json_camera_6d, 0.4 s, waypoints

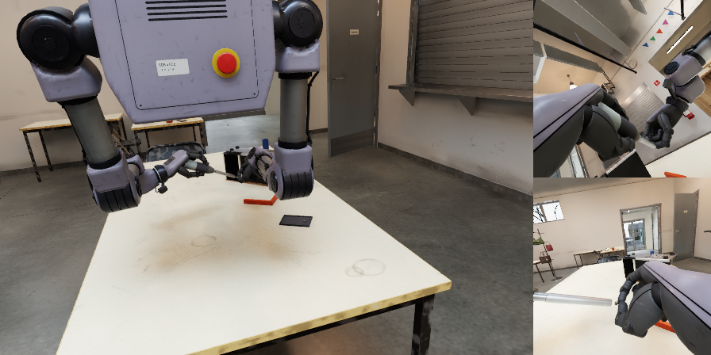R -110 5 1324, -68 57 46, 7 -57 82, 0, tips 16 41 108, 21 51 109, 5 44 66, -12 42 58, -28 39 53. L -227 -39 1223, 76 19 62, -33 94 11, 25, tips 15 -21 124, 22 -62 125, 5 -60 125, -12 -43 56, -28 -40 50. Base. Camera 591, -7 -94 -33
{"right": {"position": [-0.110, 0.005, 1.324], "rotation": [-0.731, -0.587, -0.349, 0.071, -0.573, 0.816], "gripper": 0.000, "thumb": [0.016, 0.041, 0.108], "index": [0.021, 0.051, 0.109], "middle": [0.005, 0.044, 0.066], "ring": [-0.012, 0.042, 0.058], "little": [-0.028, 0.039, 0.053]}, "left": {"position": [-0.227, -0.039, 1.223], "rotation": [0.565, 0.283, -0.775, -0.325, 0.940, 0.106], "gripper": 0.025, "thumb": [0.015, -0.021, 0.124], "index": [0.022, -0.062, 0.125], "middle": [0.005, -0.060, 0.125], "ring": [-0.012, -0.043, 0.056], "little": [-0.028, -0.040, 0.050]}, "base": [0.000, 0.000, 0.000]}

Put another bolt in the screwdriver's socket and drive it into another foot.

{"right": {"position": [-0.112, 0.004, 1.323], "rotation": [-0.701, -0.610, -0.370, 0.131, -0.620, 0.774], "gripper": 0.000, "thumb": [0.017, 0.042, 0.107], "index": [0.021, 0.048, 0.107], "middle": [0.005, 0.044, 0.066], "ring": [-0.011, 0.042, 0.059], "little": [-0.027, 0.039, 0.053]}, "left": {"position": [-0.228, -0.040, 1.223], "rotation": [0.565, 0.283, -0.775, -0.325, 0.940, 0.106], "gripper": 0.010, "thumb": [0.020, -0.062, 0.107], "index": [0.020, -0.042, 0.116], "middle": [0.005, -0.039, 0.113], "ring": [-0.012, -0.042, 0.056], "little": [-0.027, -0.040, 0.051]}, "base": [0.000, 0.000, 0.000]}
